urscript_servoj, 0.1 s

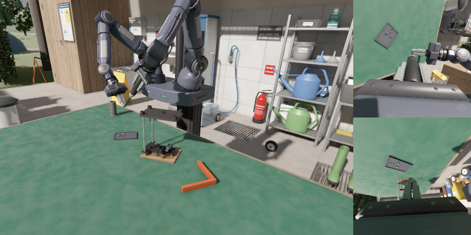R joints 2 49 9 111 42 25 54, 422 2 137, 0 68 -73, -100 0 0, 2. L joints -24 28 -38 110 44 60 -38, 423 123 263, 0 -65 -76, 0 -76 65, 33. Torso joints 564. Base. Camera 1046 920 501, -70 -61 -37, -66 75 3
servoj([0.0417, 0.8539, 0.1500, 1.9395, 0.7393, 0.4339, 0.9340]) # right
rq_move(251) # right
servoj([-0.4237, 0.4848, -0.6603, 1.9185, 0.7593, 1.0458, -0.6546]) # left
rq_move(180) # left
set_torso([0.564])
set_base([0.000, 0.000, 0.0000])

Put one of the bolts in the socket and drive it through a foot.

servoj([0.0391, 0.8498, 0.1530, 1.9419, 0.7420, 0.4342, 0.9362]) # right
rq_move(255) # right
servoj([-0.4230, 0.4857, -0.6592, 1.9185, 0.7608, 1.0469, -0.6552]) # left
rq_move(255) # left
